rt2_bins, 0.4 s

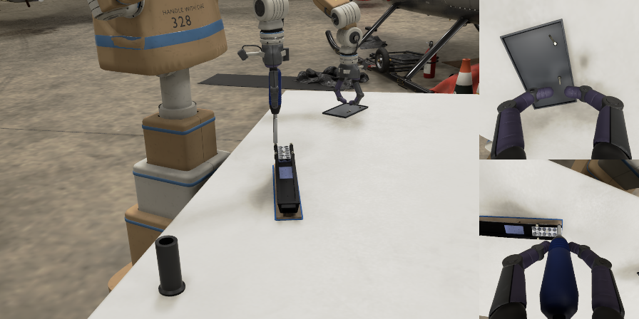R 463 -165 187, 0 1 -100, -49 87 0, 25, tips 0 -21 145, 0 21 146. L 461 365 31, -1 0 -100, 92 -38 -1, 15, tips 0 16 129, 0 -16 131. Base. Camera 1106 -1340 558, -51 78 -37, 85 52 -6

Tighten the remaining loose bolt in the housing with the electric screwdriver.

0 128 128 127 128 128 128 234 128 128 128 128 128 128 128 128 128 128 128 128 224 128 128 128 128 128 128 128 128 128
